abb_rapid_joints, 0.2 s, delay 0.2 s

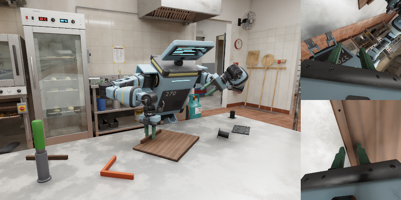R joints 96 75 -73 112 81 -85 -84, 447 -411 30, 0 0 -100, 87 50 0, 32. L joints 111 23 -63 90 127 -88 -120, 434 -9 246, -54 -58 -61, 2 -73 68, 47. Torso joints 339. Base. Camera 1321 -867 421, -87 46 -19, 47 88 -1
T_ROB_R: MoveAbsJ [96.0,75.1,-73.0,111.6,81.0,-84.9,-84.1], vmax, fine, tool0;
T_ROB_R: g_MoveTo 32.2;
T_ROB_L: MoveAbsJ [110.6,22.6,-63.4,90.1,127.2,-88.3,-119.8], vmax, fine, tool0;
T_ROB_L: g_MoveTo 47.4;
Set_torso [338.8];
Set_base [0.0,0.0,0.0];

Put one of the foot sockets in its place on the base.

T_ROB_R: MoveAbsJ [97.9,75.6,-71.4,112.6,82.8,-87.9,-83.7], vmax, fine, tool0;
T_ROB_L: MoveAbsJ [110.9,37.8,-64.2,106.1,121.4,-89.1,-114.9], vmax, fine, tool0;
T_ROB_L: g_MoveTo 55.8;
Set_torso [337.3];
